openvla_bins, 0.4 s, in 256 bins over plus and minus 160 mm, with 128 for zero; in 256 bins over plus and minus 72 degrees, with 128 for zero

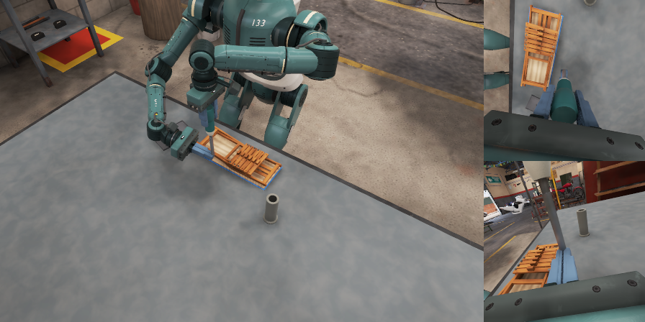R -106 -20 1112, 90 42 -12, -41 70 -59, 1. L -96 -126 979, 1 65 76, -56 64 -53, 34. Base. Camera 1704, 0 -65 -76

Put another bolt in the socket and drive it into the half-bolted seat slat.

128 128 128 128 128 127 36 128 128 128 128 128 128 0 128 128 128
